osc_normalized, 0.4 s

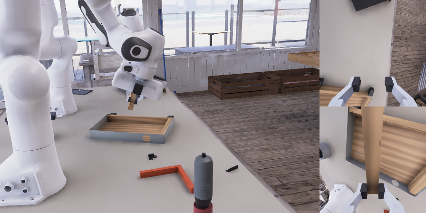R 384 -65 152, -36 13 -92, 92 -13 -37, 18. L 498 253 223, 29 25 -93, 95 2 30, 44. Camera 260 -1189 486, 19 93 -31, 98 -21 -4

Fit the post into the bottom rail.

[-0.492, 0.006, -0.162, -0.132, -0.409, 0.064, 1.00, -0.098, 0.485, -0.002, -0.296, 0.333, 0.134, -0.11]
